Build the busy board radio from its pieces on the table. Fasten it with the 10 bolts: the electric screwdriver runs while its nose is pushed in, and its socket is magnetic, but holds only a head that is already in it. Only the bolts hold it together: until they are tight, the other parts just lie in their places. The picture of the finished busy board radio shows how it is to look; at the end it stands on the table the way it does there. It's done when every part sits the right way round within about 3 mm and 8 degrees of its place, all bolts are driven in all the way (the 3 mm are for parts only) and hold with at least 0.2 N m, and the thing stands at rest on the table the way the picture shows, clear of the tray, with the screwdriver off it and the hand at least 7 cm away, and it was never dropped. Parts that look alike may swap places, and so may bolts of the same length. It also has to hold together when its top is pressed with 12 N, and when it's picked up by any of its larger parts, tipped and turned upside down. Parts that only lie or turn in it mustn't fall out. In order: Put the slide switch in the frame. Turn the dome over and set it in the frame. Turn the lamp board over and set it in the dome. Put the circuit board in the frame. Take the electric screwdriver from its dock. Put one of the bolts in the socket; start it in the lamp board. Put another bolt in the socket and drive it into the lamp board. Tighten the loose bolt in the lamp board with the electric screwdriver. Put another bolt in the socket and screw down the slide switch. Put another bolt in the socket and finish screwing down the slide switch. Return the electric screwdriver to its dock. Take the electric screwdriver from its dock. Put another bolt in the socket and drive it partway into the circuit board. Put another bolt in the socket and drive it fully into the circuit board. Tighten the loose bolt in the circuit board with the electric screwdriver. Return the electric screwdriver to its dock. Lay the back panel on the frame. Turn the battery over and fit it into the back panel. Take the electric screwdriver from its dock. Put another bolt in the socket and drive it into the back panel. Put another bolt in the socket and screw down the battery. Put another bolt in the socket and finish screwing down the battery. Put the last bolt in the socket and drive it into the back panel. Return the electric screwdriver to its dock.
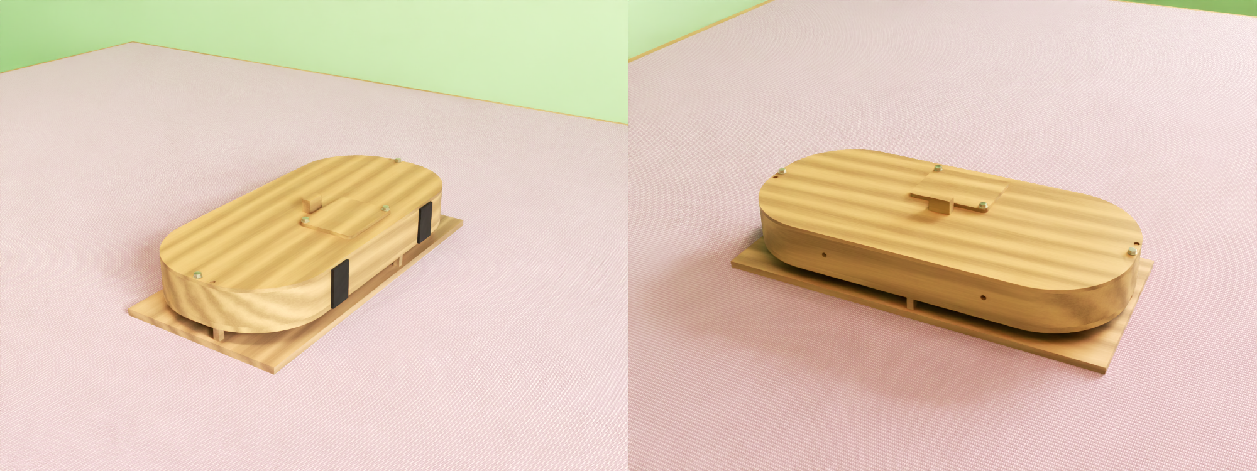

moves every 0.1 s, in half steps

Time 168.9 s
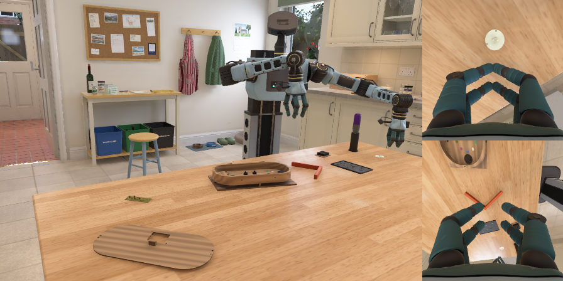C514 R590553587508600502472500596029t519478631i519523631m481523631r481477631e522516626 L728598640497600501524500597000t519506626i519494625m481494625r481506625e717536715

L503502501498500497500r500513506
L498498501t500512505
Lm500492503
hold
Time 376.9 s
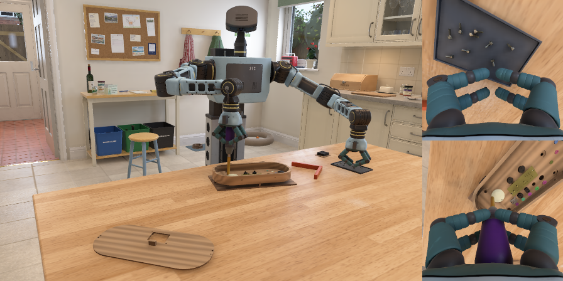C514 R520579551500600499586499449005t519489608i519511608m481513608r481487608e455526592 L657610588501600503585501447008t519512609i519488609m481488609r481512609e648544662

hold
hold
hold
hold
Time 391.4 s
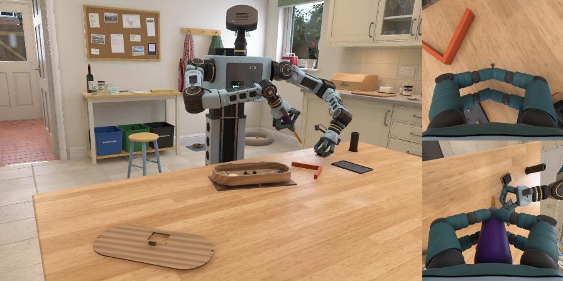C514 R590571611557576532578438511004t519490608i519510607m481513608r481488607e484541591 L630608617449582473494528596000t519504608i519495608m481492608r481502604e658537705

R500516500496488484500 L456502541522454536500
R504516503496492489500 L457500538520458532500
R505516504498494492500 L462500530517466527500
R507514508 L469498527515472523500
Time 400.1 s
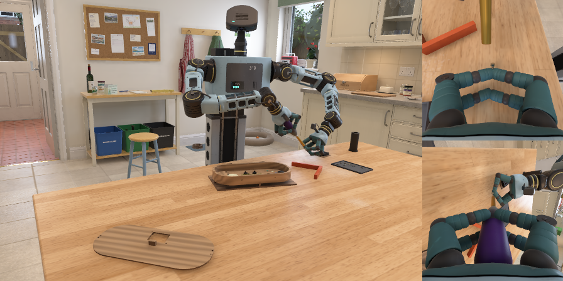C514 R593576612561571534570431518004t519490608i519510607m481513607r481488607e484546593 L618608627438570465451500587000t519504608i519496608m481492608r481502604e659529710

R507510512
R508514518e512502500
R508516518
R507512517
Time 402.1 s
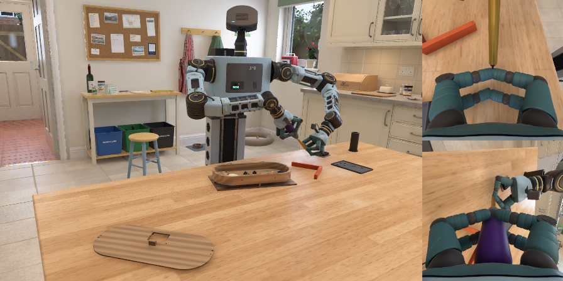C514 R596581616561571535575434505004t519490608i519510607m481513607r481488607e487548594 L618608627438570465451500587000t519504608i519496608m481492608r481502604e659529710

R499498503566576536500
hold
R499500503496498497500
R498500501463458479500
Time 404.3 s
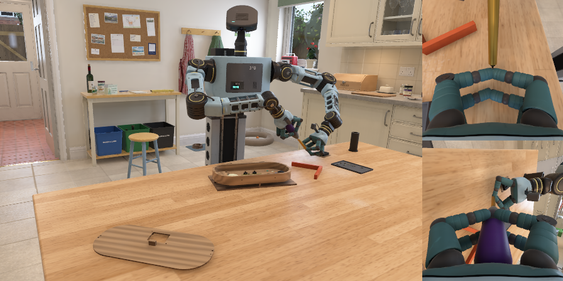C514 R596581616561571535570431518004t519490608i519510607m481512607r481488607e487548594 L618608627438570465451500587000t519504608i519496608m481492608r481502605e659529710

R496496500
hold
hold
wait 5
R495494498
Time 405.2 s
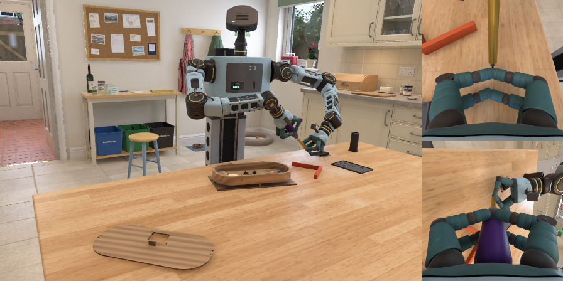C514 R596581616561571535570431518004t519490608i519510607m481512607r481488607e486547594 L618608627438570465451500587000t519504608i519496608m481492608r481502605e659529710

R492490498
R485486494
R483484494
R481482487
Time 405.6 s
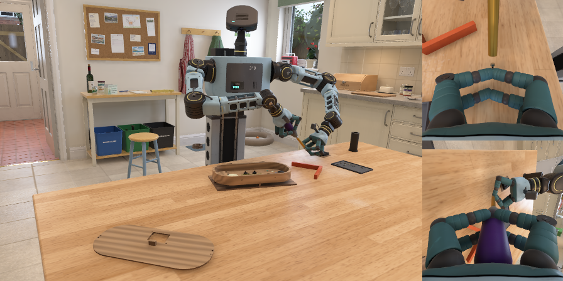C514 R594579614561571535570431518004t519490608i519510607m481512607r481488607e485547594 L618608627438570465451500587000t519504608i519496608m481492608r481502605e659529710

R487484485
R490486487
R493488492
R494492497
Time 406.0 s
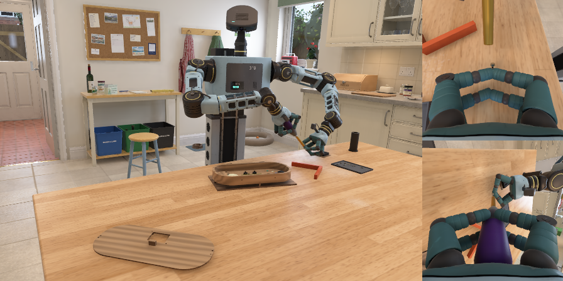C514 R593577612561571535570431518004t519490608i519510607m481512607r481488607e483546593 L618608627438570465451500587000t519504608i519496608m481492608r481502605e659529710

Ri500489491m500485487
hold
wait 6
R499500503e501494497
R501504506
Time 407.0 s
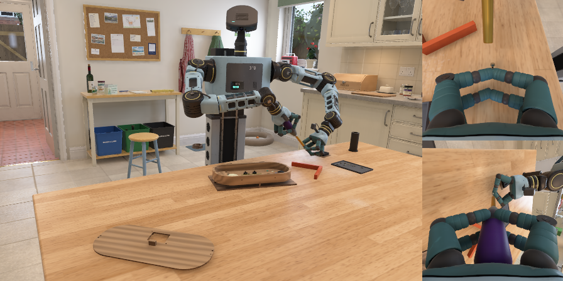C514 R592577612561571535570431518004t519490608i519510607m481512607r481488607e483545593 L618608627438570465451500587000t519504608i519496608m481492608r481502605e659529710

R506508510
R511514515
R512516516
R507516517
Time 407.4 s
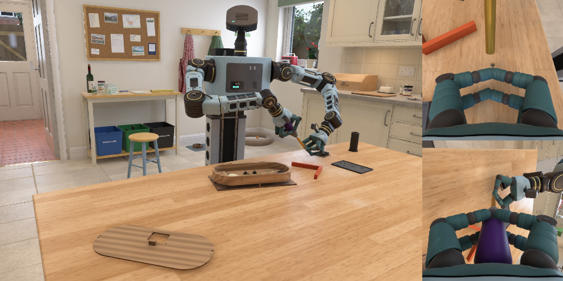C514 R594579614561571535570431518004t519490608i519510607m481512607r481488607e485546593 L618608627438570465451500587000t519504608i519496608m481492608r481502605e659529710

R505510513
hold
R500500504t500510491
R499500503
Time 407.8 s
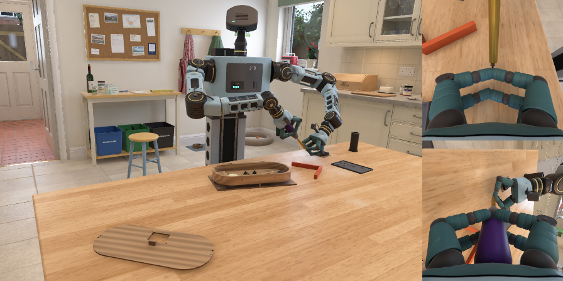C514 R595581616561571535570431518004t519490608i519510607m481512607r481488607e486547594 L618608627438570465451500587000t519504608i519496608m481492608r481502605e659529710

R501500502486486492500
R500498500463460479500
R498498501446438469500
R497498502437430466500
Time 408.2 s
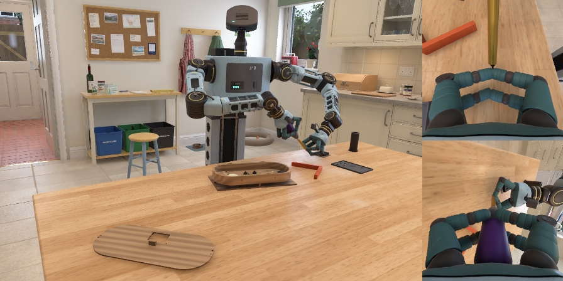C514 R596581615561571534558430542004t519490608i519510607m481512607r481488607e486547593 L618608627438570465451500587000t519504608i519496608m481492608r481502605e659529710

R497498502449444471500
R499498503470466483500
R499498503503504501500
R499498503541546523500
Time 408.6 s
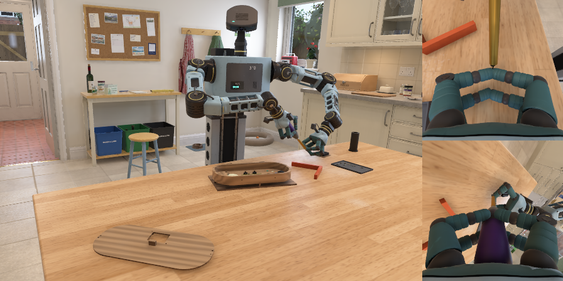C514 R596581615562571534537436567004t519490608i519510607m481512607r481488607e486546593 L618608627438570465451500587000t519504608i519496608m481492608r481502605e659529710

R497498502568578540500e504506503
R498498501584594547500
R497498499586598548500
R498496501586600548500
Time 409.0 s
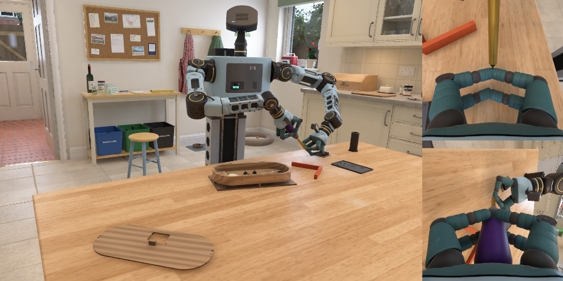C514 R596581616561571535574433508004t519490608i519510607m481512607r481488607e486548594 L618608627438570465451500587000t519504608i519496608m481492608r481502605e659529710

R497498502571582540500
R497498502543550524500
R497498502505506502500
R498498501469464481500
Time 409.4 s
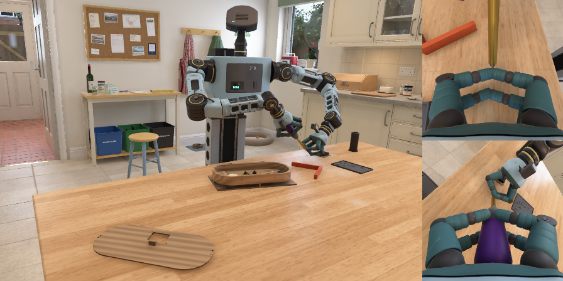C514 R596581616561571535579451462004t519490608i519510607m481512607r481488607e487549595 L618608627438570465451500587000t519504608i519496608m481492608r481502605e659529710

R498498501446438469500e501486493
R499498503437430466500
R499498503449442471500
R498498501470466483500
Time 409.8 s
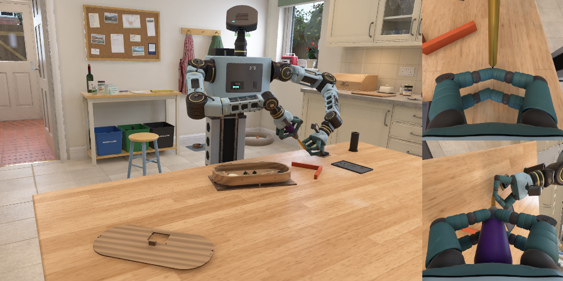C514 R596581616561571535573432510004t519490608i519510607m481512607r481488607e487547594 L618608627438570465451500587000t519504608i519496608m481492608r481502605e659529710

hold
R496494500
hold
hold
hold
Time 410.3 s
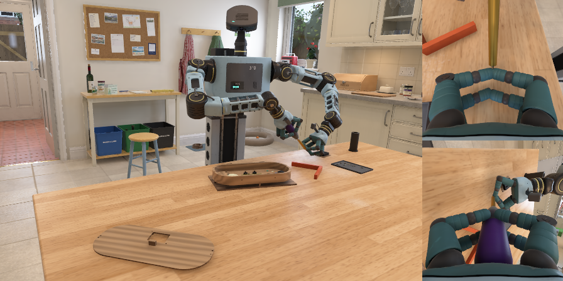C514 R596581616561571535570431518004t519490608i519510607m481512607r481488607e487547594 L618608627438570465451500587000t519504608i519496608m481492608r481502605e659529710

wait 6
Lt500493494i500511490m500510491r500494496
Lt500500498i500503496m500503497r500501501
Lt500507500i500494500m500496500r500509504
Lt500509501i500491501m500495501r500510504
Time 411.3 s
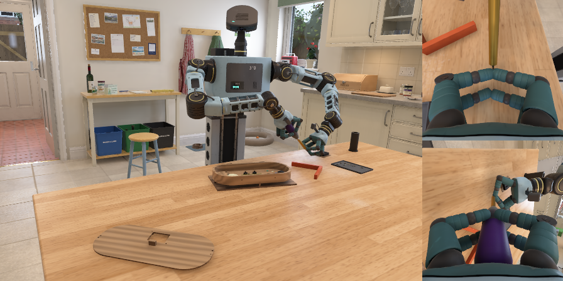C514 R596581616561571535570431518004t519490608i519510607m481512607r481488607e487547594 L618608627438570465451500587000t519505607i519495608m481492608r481504605e659529710

Lt500510502i500490502
R497498502 Lt500505501m500497501r500505502
Lt500501500i500498500
hold
R493494499
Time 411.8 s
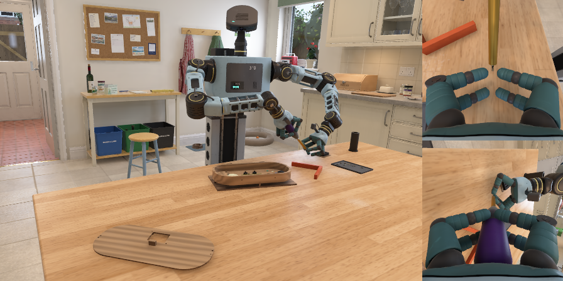C514 R596581616561571535570431518004t519490608i519510607m481512607r481488607e486547594 L618608627438570465451500587011t519513609i519486609m481487609r481513609e659529710

R488486495
R484480493
R482478492
R485484494
